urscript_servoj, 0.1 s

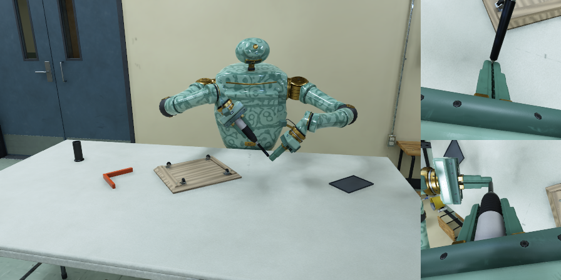R joints 95 31 -66 93 -104 88 18, 560 -26 207, 0 65 -76, 26 -74 -62, 31. L joints 83 41 -71 94 -97 74 -66, 561 78 99, 1 -69 -73, -100 -1 0, 2. Torso joints 198. Base. Camera 1825 -62 578, -95 -9 -30, -9 100 -2
servoj([1.6588, 0.5410, -1.1569, 1.6221, -1.8127, 1.5393, 0.3213]) # right
rq_move(183) # right
servoj([1.4555, 0.7072, -1.2338, 1.6452, -1.6967, 1.2984, -1.1545]) # left
rq_move(251) # left
set_torso([0.198])
set_base([0.000, 0.000, 0.0000])

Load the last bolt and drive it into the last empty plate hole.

servoj([1.6586, 0.5443, -1.1552, 1.6240, -1.8106, 1.5394, 0.3194]) # right
rq_move(253) # right
servoj([1.4554, 0.7106, -1.2318, 1.6493, -1.6944, 1.2986, -1.1545]) # left
rq_move(254) # left
